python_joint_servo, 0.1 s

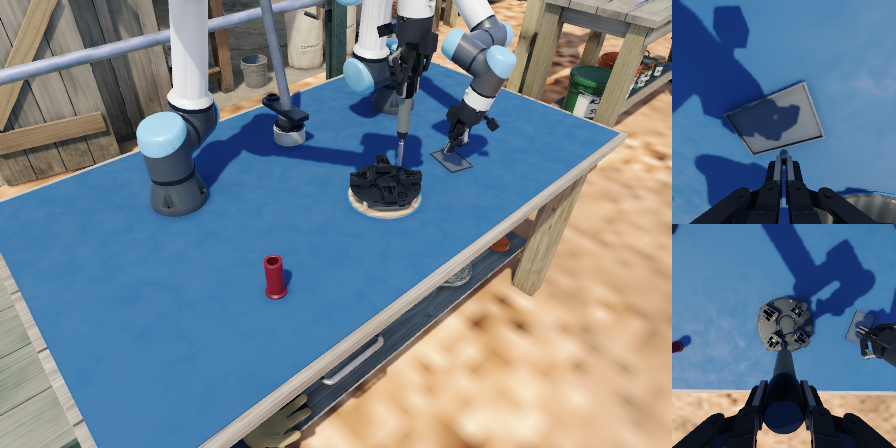R joints 34 11 80 90 91 34, 458 9 337, 2 -2 -100, 0 100 -2, 35. L joints -1 6 126 116 83 -131, 432 261 67, -27 -13 -95, 76 -64 -12, 3. Camera 1108 -781 788, -57 50 -65, 66 75 0
right.servo_j([0.601, 0.191, 1.389, 1.575, 1.594, 0.601])
right.gripper.move(0.035)
left.servo_j([-0.017, 0.112, 2.192, 2.028, 1.441, -2.294])
left.gripper.move(0.003)

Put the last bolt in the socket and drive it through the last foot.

right.servo_j([0.684, 0.267, 1.244, 1.513, 1.591, 0.676])
right.gripper.move(0.025)
left.servo_j([-0.056, 0.179, 2.096, 1.838, 1.361, -1.951])
left.gripper.move(0.000)
